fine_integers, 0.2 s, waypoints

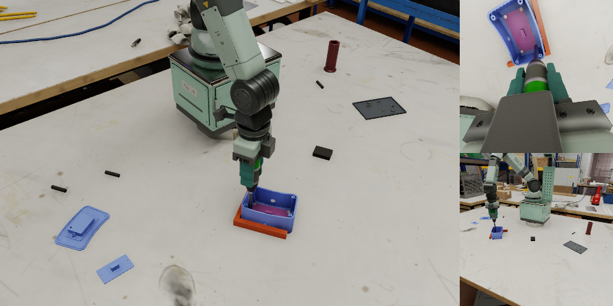R 355 -209 151, 0 0 -100, 40 -92 0, 35. Camera 875 -688 816, -59 48 -65, 63 78 0
35478,-20945,15075,-30699,-6466,27,3464

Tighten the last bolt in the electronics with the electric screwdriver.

35313,-20873,14325,-30724,-6434,8,0
